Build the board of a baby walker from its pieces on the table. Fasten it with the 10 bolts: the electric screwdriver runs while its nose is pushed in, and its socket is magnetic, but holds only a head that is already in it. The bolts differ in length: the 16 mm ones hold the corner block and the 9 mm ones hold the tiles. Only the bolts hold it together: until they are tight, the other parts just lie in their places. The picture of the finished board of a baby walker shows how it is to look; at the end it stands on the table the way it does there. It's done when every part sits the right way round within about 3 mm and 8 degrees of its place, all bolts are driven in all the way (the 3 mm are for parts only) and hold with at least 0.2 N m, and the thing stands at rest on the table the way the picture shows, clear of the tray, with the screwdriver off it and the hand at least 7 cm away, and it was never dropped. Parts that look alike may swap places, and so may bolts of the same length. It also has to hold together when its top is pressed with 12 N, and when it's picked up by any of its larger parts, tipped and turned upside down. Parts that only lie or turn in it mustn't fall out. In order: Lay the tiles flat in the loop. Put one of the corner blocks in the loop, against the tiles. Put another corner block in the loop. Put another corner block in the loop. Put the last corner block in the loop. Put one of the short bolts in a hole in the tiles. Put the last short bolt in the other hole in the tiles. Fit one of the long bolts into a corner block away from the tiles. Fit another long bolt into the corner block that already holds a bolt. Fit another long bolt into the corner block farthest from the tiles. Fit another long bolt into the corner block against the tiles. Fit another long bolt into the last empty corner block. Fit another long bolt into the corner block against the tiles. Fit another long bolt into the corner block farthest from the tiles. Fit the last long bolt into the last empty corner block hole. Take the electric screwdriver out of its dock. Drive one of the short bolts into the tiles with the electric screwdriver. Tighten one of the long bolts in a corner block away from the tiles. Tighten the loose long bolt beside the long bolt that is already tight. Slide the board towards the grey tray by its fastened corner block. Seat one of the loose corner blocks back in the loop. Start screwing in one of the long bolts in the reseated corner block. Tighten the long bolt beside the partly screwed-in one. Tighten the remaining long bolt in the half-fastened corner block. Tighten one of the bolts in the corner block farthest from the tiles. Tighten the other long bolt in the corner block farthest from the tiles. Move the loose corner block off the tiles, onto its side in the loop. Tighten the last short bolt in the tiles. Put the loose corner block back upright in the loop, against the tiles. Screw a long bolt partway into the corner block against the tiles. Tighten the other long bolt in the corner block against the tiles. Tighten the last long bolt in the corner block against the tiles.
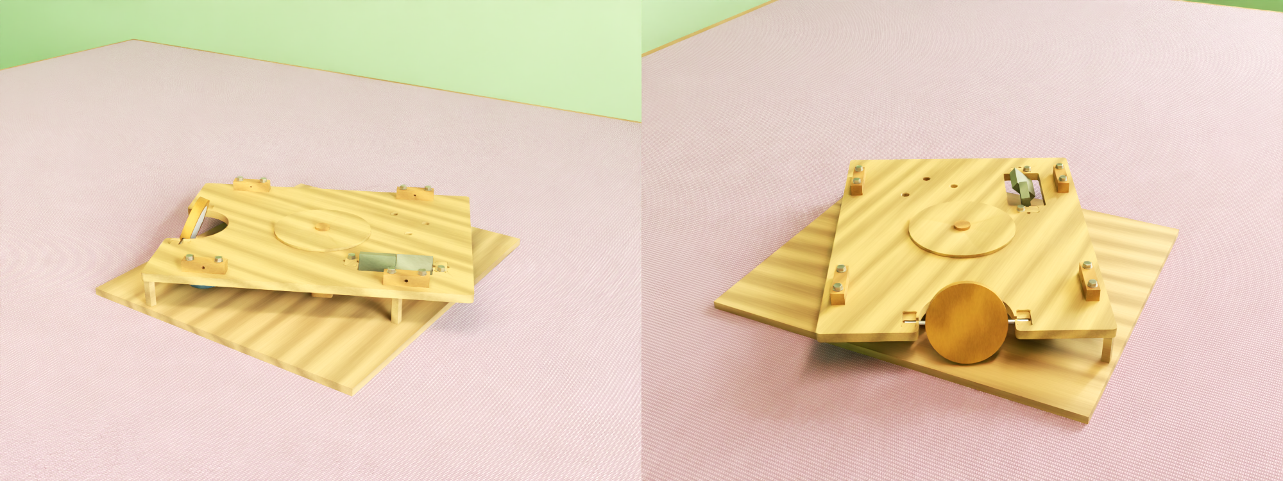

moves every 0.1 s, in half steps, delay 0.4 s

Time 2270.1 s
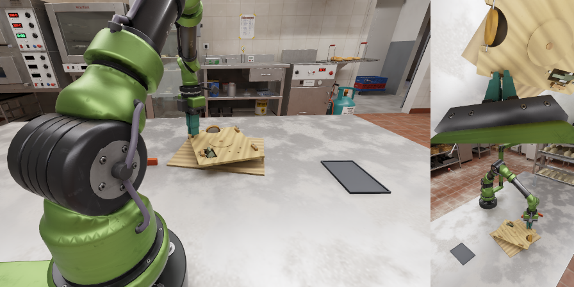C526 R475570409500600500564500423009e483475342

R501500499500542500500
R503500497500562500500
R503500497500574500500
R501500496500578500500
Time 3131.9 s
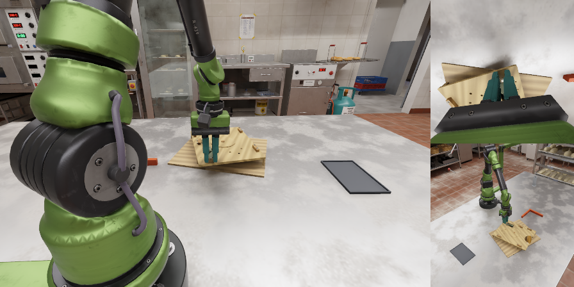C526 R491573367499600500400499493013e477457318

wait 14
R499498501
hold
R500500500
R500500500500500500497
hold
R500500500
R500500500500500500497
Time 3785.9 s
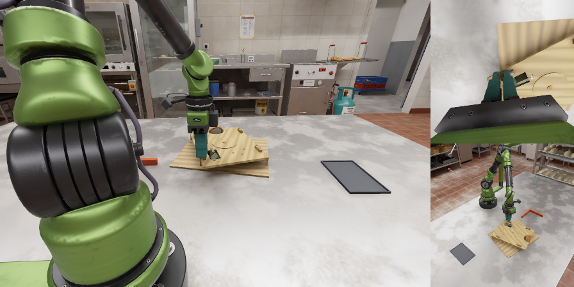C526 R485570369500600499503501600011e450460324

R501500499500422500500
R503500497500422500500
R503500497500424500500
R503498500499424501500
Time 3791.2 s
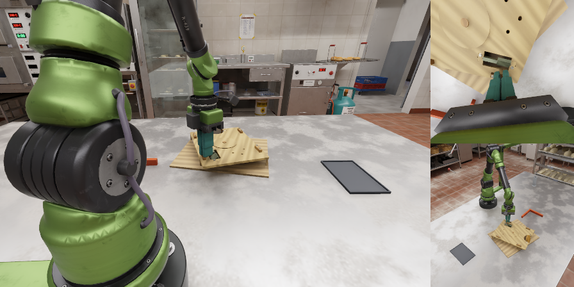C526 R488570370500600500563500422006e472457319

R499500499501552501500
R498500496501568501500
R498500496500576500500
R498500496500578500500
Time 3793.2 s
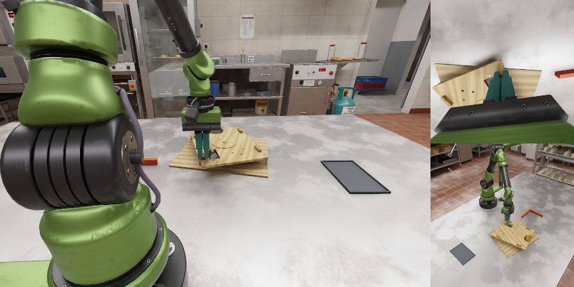C526 R486570368500600499400500504006e462457320

R497500503500578500500e476506508
R497500503500578500500
R499500504500578500500
R500498503501578499500
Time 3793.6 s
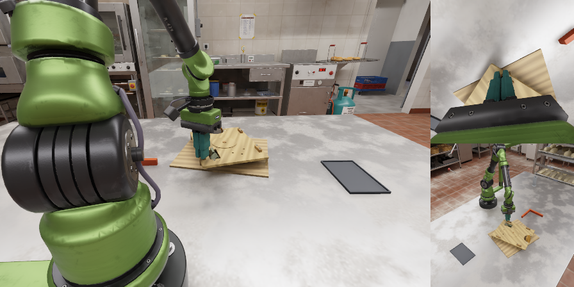C526 R485570368500600499418501557006e459457321

R502498504501578499500
R500500503500576500500
R500500503500562500500
R500500503500546500505
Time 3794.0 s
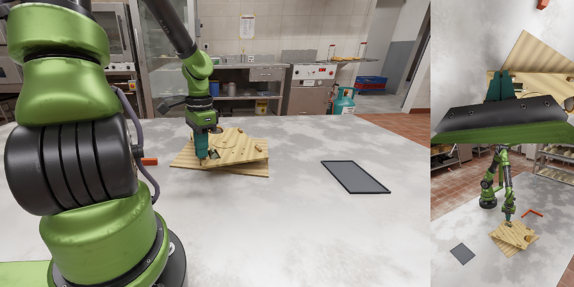C526 R485570369500600499462501593006e454458323

R500500503500526500500
hold
hold
hold
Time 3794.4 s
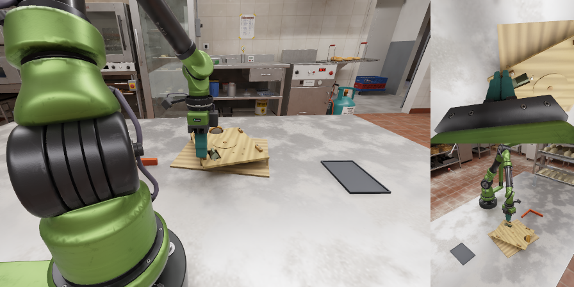C526 R485570369500600499511501599006e450460324

hold
R499500499500498500500
R499500499500486500500
R501500499500468500500
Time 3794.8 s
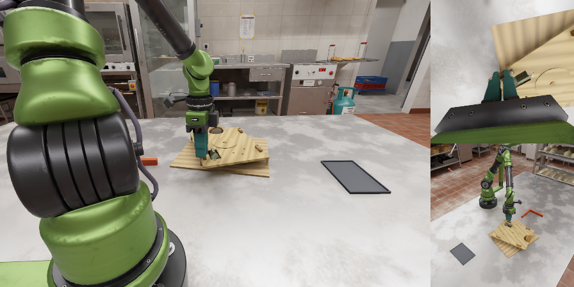C526 R485570370500600499519501598011e449460325

R503500497500448500500
R501500496500432500500
R501500496500424500500
R501500496500422500500
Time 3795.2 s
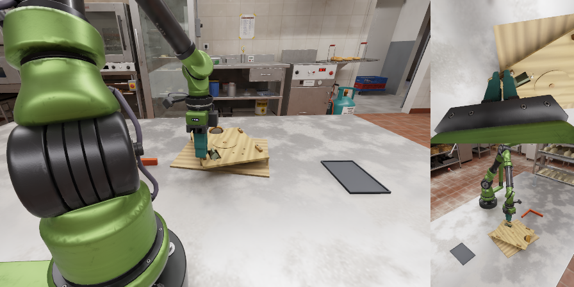C526 R485570370500600499512501599011e450460325

R501500496500422500500
R503498497500424500500
R504498498500424500500
R504500498500422500500
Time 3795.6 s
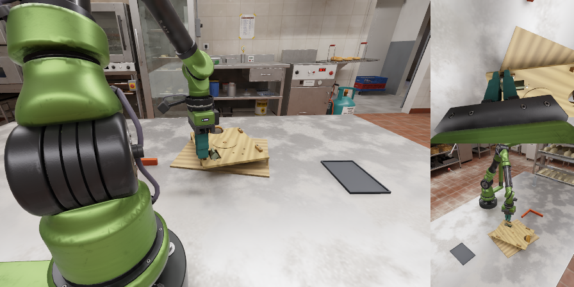C526 R485570369500600499462501593011e454459323

R504500498500422500500
R503500500500422500500
R503500500500422500500
R503500500500424500500
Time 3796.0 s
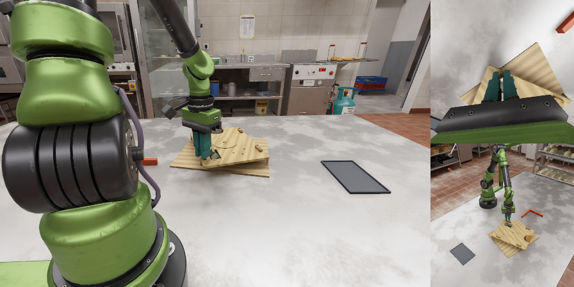C526 R486570368500600500418501558011e458457321

R503500500500424500500
R504500501499422499500
R504498501499422499500
R501498501499422501500e506500500
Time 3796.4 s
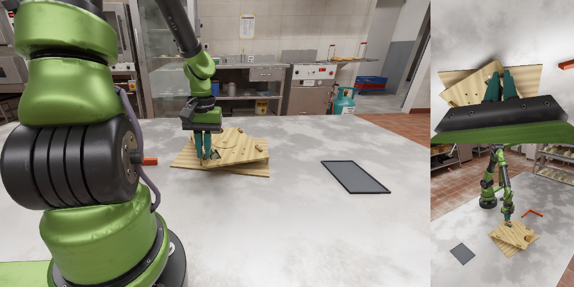C526 R486570368500600500400500504011e462457320

R501500501499422501500
R503502503500424500500
R503500503500424500500
R501498501500422500500
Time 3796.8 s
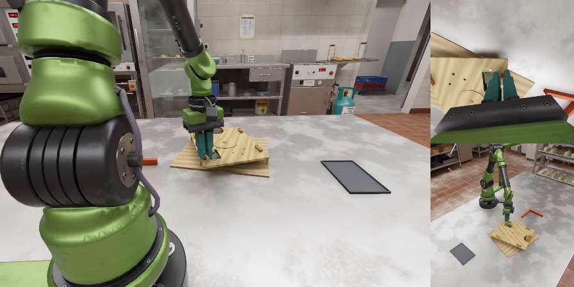C526 R487570368501600500414501449011e465456319

R502498504500422500500
R502500504500422500500
R502500504500422500500
R502500504500422500500
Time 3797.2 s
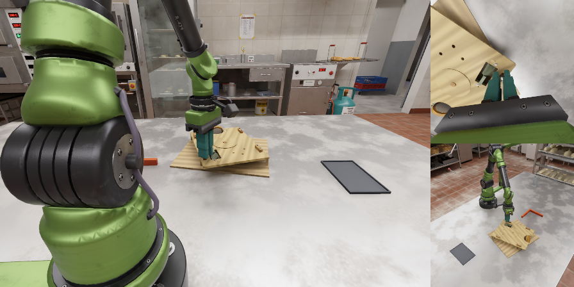C526 R488570369501600499455500411011e467456319

R500500503500422500500
R497502503500424500500
R497500503500438500500
R499500501500454500500
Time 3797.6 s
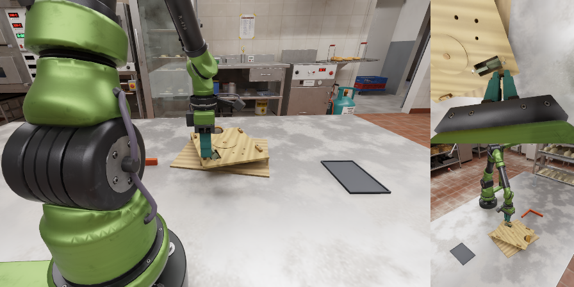C526 R488570369501600500511500401011e469456319

R500500500500474500500
hold
hold
hold
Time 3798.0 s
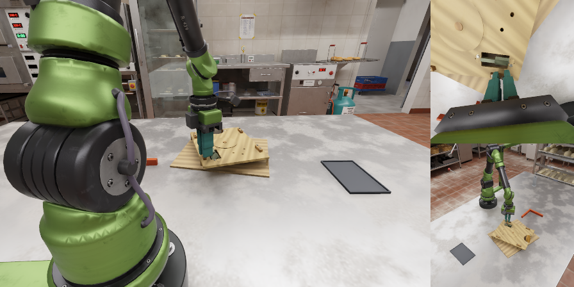C526 R488570370501600500557500418011e471456319

hold
hold
hold
hold
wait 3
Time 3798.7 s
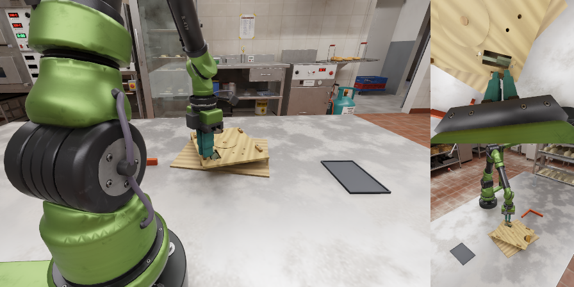C526 R488570370501600500563500422011e472456318

hold
hold
R500500500500500500497
hold
R500500500500500500508
hold
R500500500500500500497
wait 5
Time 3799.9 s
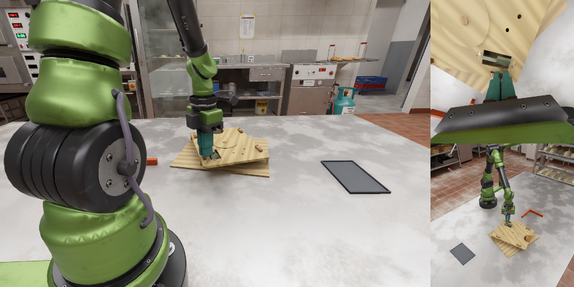C526 R488570370501600500563500422007e472456318

R500500500500506500500
R500500500500522500500
R500500500500542500500
R500502500500560500500
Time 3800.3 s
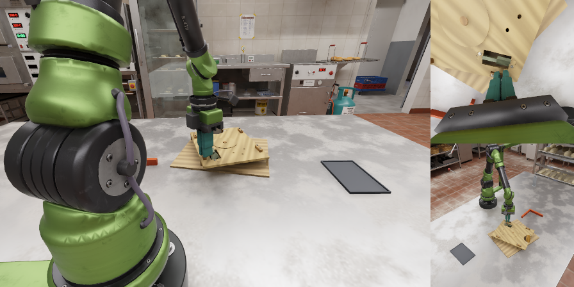C526 R488570370501600500563500422006e472456318

R500502500501572501500
R500502497501578501500
R500502497500578500500
R500502497500578500500
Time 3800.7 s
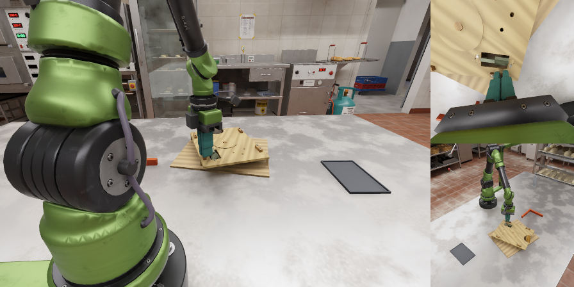C526 R488570370501600500550499413006e471456319

R498500496500578500500
R497500497500578500500
R496500496500578500500e480500504
R496500496500578500500
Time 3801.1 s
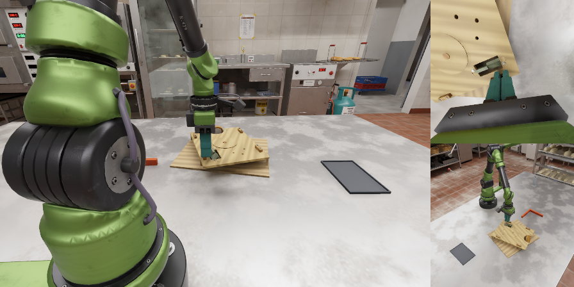C526 R488570369500600500497500400006e469456319

R496500496500578500500
R497500497500578500500
R496500499500576500500
R496500499500576500500
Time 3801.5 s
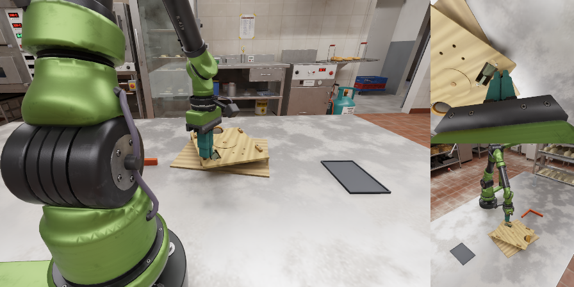C526 R488570369501600500443500418006e466456319

R494500500500578500500
R494500500501578501500
R496500502501578501500
R496500502499578501500
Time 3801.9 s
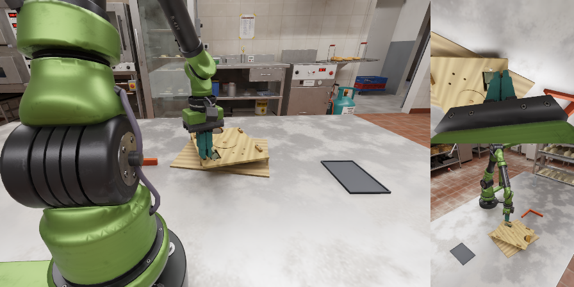C526 R487570368501600500408501461006e463456320

R496500502499578501500
R496502502500576500500
R494502503501576501500
R494502503501578501500
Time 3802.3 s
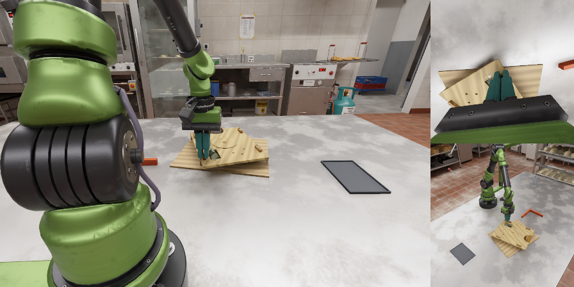C526 R486570368501600500402501518006e461457320

R494502503500578500500e475506510
R496502502500578500500
R496502502500578500500
R497502503500578500500
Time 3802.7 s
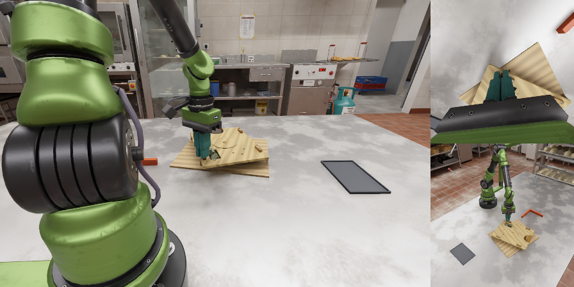C526 R486570368500600499427501568006e458458322

R497502503501570501500
R497502503501554501500
R497502503500536500505
hold
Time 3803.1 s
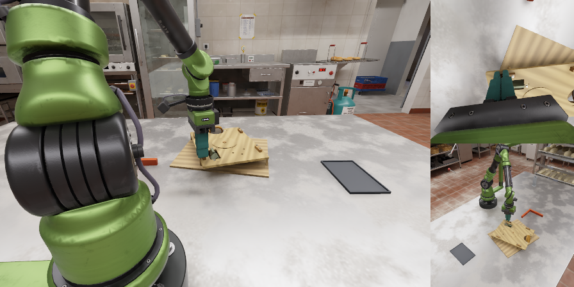C526 R485570369501600499476501597006e453459323

R499502501500504503500
hold
R501500499500492500500
R499498499500476500500
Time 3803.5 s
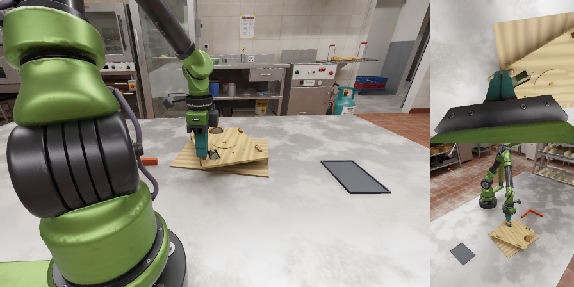C526 R485570369501600499517500599006e449460325

R500498497500458500500
R500498497500440500500
R501500496500428500500
R501500496500422500500
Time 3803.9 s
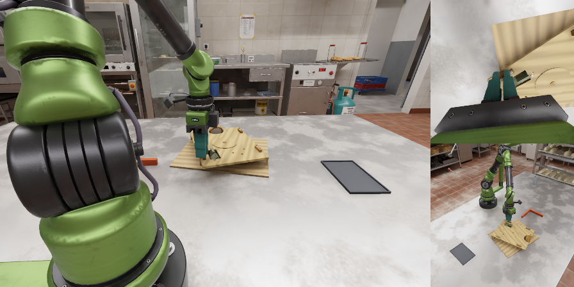C526 R485570370500600499517501598011e449460325

R501500496500422500500
R503500497500422500500
R504500498500422500500
R504500498500422500500
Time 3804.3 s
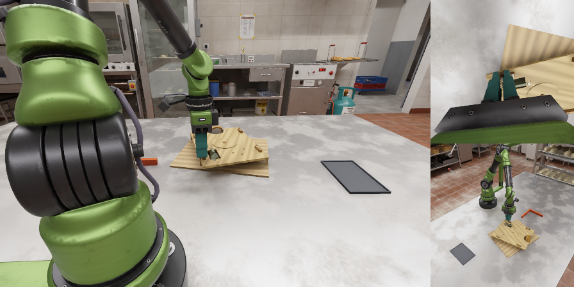C526 R485570369500600499477501597011e453459323

R504500498500422500500
R504500498500424500500
R504500498500424500500
R501500499500422500500
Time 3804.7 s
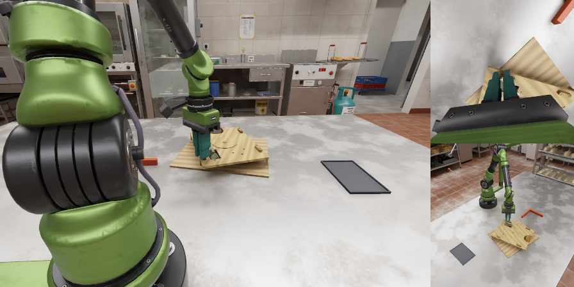C526 R485570368500600500427501569011e458457321

R501500499499422501500
R503500500499422499500
R504500501500424500500e506500500
R504500501500424500500
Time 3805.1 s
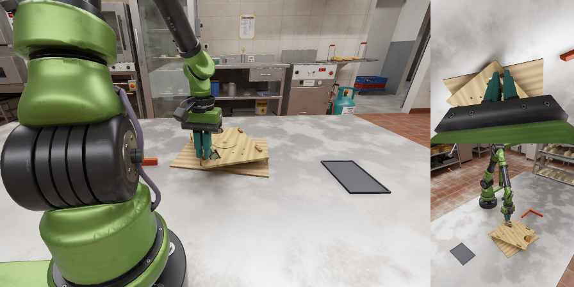C526 R486570368501600500402501519011e461457320

R503500503500422500500
R503500503500422500500
R503500503500422500500
R503500503500422500500
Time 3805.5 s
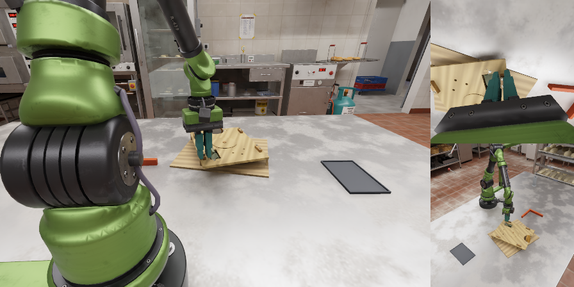C526 R487570368501600500407500462011e464456320

R504500504500422500500
R502500504500422500500
R499500504500424500500
R499500504500424500500
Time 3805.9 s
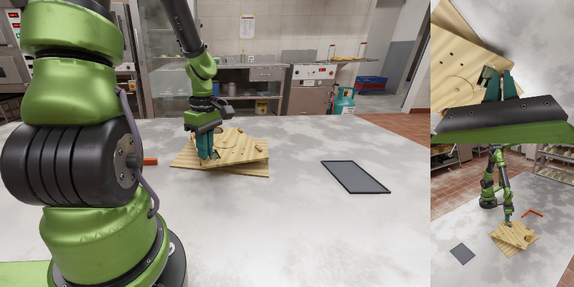C526 R487570368500600500443500418011e466456319

R500500503500422500500
R500500503500422500500
R499500504500430500500
R500500503500444500500
